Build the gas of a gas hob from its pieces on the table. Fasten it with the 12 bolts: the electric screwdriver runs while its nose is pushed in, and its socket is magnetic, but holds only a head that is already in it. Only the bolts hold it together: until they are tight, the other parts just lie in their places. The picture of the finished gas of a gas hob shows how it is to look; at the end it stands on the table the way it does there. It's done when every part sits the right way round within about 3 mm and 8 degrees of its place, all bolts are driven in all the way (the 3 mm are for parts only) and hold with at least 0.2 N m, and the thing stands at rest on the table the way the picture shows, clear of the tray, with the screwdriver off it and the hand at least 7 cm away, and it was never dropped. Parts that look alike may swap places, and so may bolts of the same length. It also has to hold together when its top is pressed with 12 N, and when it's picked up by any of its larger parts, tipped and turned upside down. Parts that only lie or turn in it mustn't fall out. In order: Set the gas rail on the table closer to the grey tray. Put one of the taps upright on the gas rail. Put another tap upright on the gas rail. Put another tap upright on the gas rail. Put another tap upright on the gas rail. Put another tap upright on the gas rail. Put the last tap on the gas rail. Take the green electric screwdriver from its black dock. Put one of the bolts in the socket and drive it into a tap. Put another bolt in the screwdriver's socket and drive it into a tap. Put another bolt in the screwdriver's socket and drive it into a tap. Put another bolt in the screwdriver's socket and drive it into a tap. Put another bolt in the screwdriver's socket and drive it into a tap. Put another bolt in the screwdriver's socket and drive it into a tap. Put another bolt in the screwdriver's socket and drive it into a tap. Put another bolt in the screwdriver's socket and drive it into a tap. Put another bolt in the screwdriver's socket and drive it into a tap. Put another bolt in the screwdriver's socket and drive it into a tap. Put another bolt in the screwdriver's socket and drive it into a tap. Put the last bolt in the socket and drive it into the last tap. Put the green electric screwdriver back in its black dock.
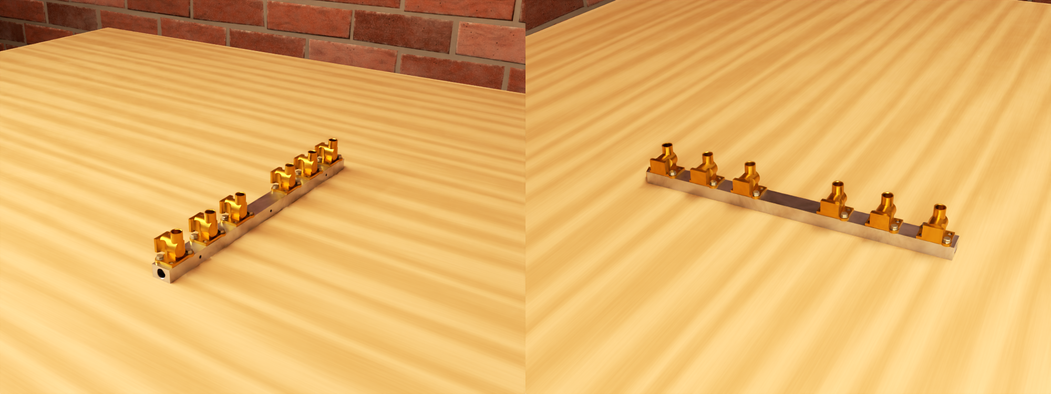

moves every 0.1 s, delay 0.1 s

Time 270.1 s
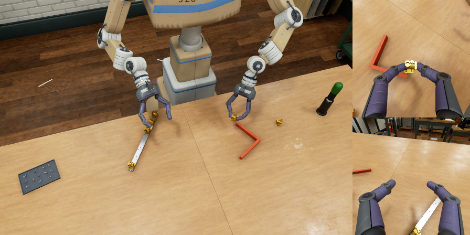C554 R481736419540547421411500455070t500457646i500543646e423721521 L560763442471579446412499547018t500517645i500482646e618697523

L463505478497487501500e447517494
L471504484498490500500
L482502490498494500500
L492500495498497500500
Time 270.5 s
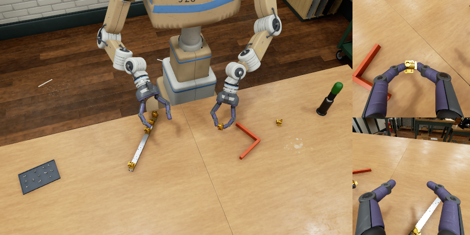C554 R481736419540547421411500455070t500457646i500543646e423721521 L545765433479577440405499531018t500517645i500482646e598704521

hold
hold
hold
hold
B500498500
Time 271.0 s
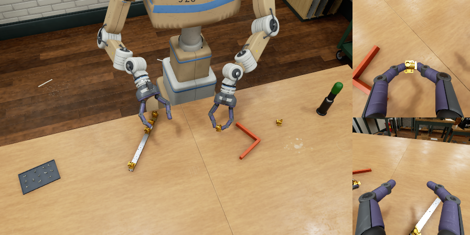C554 R481736419540547421411500455070t500457646i500543646e423721521 L544765432480576439405499530018t500517645i500482646e595704520

B500492500
B500482500
L499498501 B500471500
B500462500
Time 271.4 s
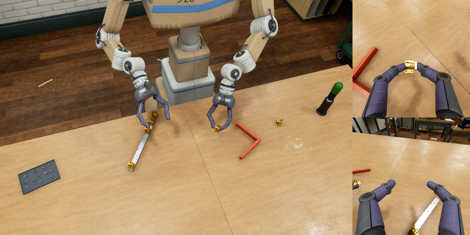C554 R478736418540547421411500455070t500457646i500543646e420721520 L542765431480576439405499530018t500517645i500482646e591704519

B500452500
B500445500
B500440500
B500434499
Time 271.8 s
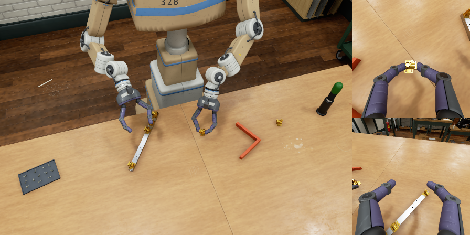C554 R460736413540547421411500455070t500457646i500543646e402721515 L524765426480576439405499530018t500517645i500482646e574704514

B500430499
B500429500
B500430500
B500432499
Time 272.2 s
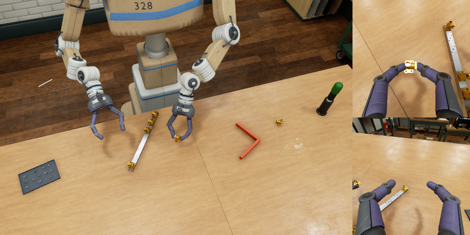C554 R433736405540547421411500455070t500457646i500543646e375721507 L497765418480576439405499530018t500517645i500482646e547704506

B500436499
B500442500
B500449500
B500456500
